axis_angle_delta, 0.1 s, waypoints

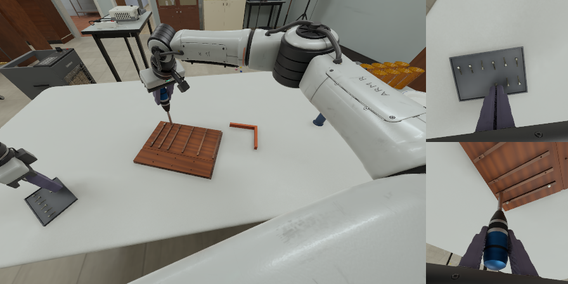R 685 -7 162, 50 18 -85, -34 94 0, 37. L 505 411 27, 0 0 -100, 79 61 0, 2. Base. Head -20 50. Camera 142 -26 492, 60 -22 -77, -34 -94 0

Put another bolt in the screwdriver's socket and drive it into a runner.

right position: 0.0 0.0 0.1; rotation: 0.62 0.35 0.70 0.6; gripper: 2.7
left position: 0.0 0.0 0.0; rotation: -0.93 0.36 -0.05 0.3; gripper: 0.0
base: 0.0 0.0 0.0
head: 0.2 0.1
